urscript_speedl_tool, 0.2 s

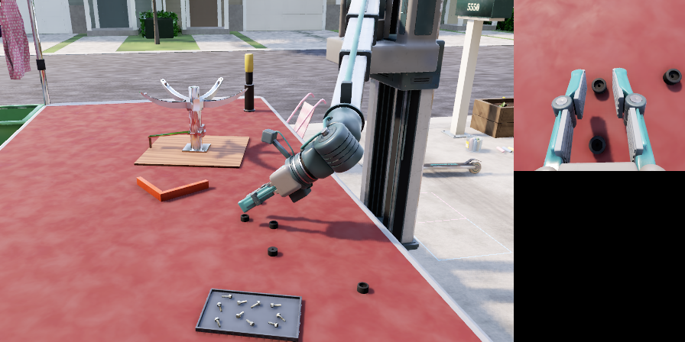R -13 410 879, -73 62 30, 41 4 91, 27. Base. Camera 456, 0 36 93, 100 0 0

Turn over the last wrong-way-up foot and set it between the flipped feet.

speedl(in_tool([0.000, 0.001, -0.012, -0.18, -1.06, 0.32]), a=5)
rq_move(185)
set_base([0.000, 0.000, 0.00])
